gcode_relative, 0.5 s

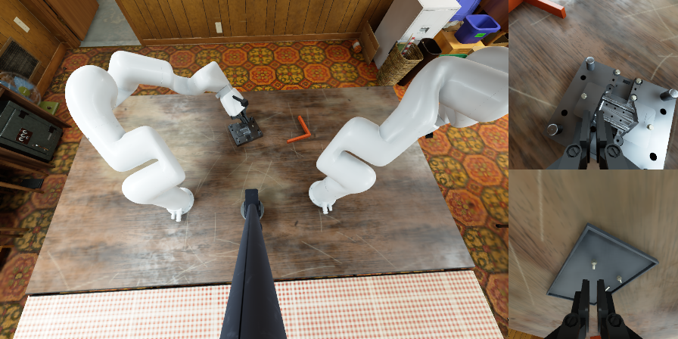R 332 -740 52, 11 33 -94, -95 32 0, 8. L 456 19 61, -47 -51 -72, -73 68 0, 6. Camera -104 -3 782, 36 -2 -93, -5 -100 0

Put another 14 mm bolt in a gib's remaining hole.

T1 G91 G1 X-1.7 Y-1.5 Z-14.3 A0.0 B0.0 C0.0 S9.0
T2 G91 G1 X1.0 Y0.4 Z-5.8 A0.0 B0.0 C0.0 S0.2
